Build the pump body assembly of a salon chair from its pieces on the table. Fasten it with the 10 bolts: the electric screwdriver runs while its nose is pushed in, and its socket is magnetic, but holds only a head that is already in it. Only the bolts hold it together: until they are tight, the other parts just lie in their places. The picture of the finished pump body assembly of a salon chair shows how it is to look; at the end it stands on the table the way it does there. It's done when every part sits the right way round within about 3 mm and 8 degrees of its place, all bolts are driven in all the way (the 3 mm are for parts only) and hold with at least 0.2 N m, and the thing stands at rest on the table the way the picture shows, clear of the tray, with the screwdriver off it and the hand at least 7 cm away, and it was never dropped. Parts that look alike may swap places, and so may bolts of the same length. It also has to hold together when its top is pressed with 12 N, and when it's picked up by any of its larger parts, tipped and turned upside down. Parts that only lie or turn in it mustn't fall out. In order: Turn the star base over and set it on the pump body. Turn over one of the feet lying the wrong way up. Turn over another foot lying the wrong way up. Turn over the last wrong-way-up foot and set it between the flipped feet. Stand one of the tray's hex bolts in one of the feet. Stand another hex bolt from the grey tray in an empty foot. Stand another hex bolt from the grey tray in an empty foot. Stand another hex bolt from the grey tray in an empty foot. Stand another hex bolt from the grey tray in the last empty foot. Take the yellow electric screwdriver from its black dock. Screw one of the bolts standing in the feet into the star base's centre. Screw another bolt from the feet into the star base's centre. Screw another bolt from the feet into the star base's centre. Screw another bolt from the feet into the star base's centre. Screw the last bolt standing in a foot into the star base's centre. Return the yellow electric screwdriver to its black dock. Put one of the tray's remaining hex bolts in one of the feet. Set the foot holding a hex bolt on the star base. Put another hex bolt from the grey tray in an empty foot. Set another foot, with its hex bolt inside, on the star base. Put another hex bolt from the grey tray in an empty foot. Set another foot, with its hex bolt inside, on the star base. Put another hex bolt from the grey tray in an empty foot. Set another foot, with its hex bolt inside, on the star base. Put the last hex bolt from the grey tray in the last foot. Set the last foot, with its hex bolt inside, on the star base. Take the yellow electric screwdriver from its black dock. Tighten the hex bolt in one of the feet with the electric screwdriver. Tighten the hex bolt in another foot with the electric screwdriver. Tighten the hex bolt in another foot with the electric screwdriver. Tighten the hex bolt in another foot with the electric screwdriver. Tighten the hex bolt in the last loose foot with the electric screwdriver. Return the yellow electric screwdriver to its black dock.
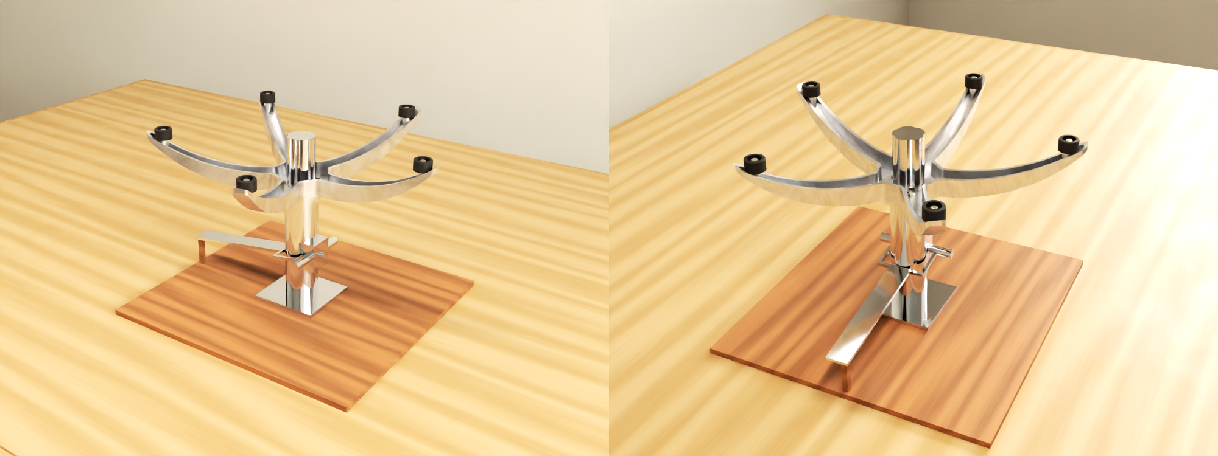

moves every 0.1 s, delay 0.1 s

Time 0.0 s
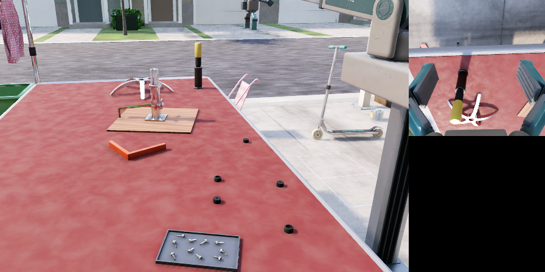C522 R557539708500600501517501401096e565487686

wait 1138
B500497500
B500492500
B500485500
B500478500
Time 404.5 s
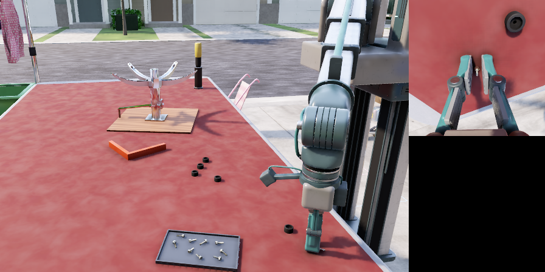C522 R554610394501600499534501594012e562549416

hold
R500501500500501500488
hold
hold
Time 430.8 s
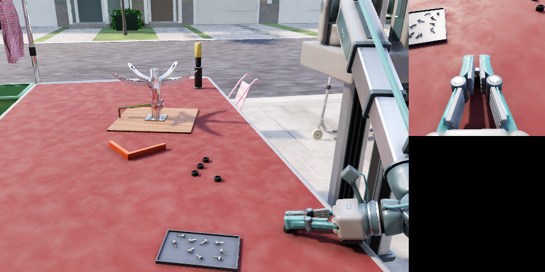C522 R548608407408524532533502594006e602585411

hold
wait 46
R500500500500500500514
hold
hold
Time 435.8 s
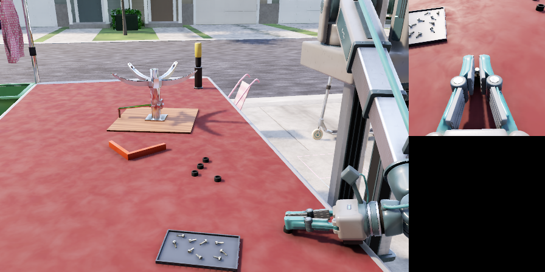C522 R548608407408524532533502594010e602585411

hold
hold
R501499500
R501497500
R503493499
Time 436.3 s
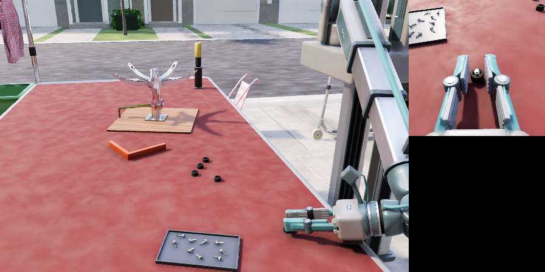C522 R548608407408524532533502594020e602585411

R506489498
R506488498
hold
R502496499
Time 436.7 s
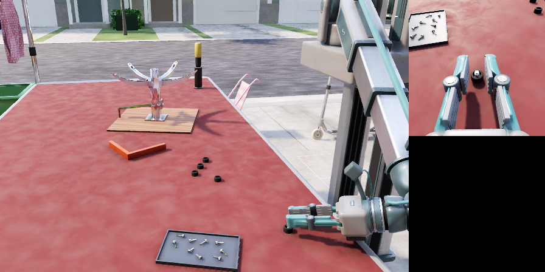C522 R550605406408524532534502594020e603581410

hold
hold
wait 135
R500500500500500500497
R495497498499501499500
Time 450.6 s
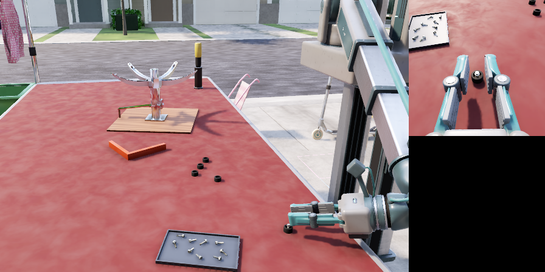C522 R550605406408524532533502594020e604581410

R489492496497502497500
R479490493494505492500
R469491490491508486500
R463495487488511480500
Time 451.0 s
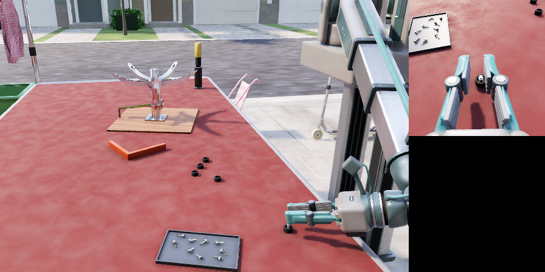C522 R548603405410528533535503593017e601578409

R462499486486512477500
R464500486484512475500
R465501488483512474500
R467501488481512473500
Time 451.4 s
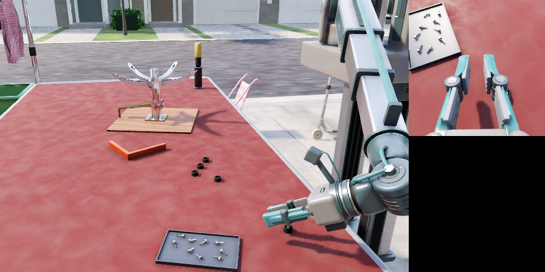C522 R536602401424552538548506588017e583565402

R468501487481512473500
R468501487480512474500
R468502487479512474500
R466502487478513475500
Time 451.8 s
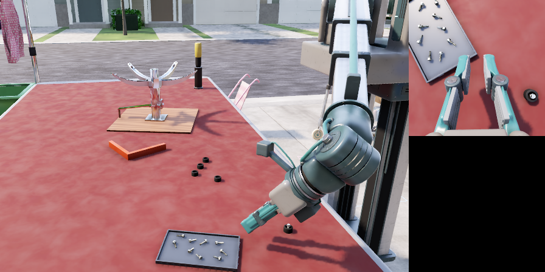C522 R524602396452581532562506578017e556550401

R464502486478513475500
R463501486479513477500
R462502485479512478500
R463503486481511481500
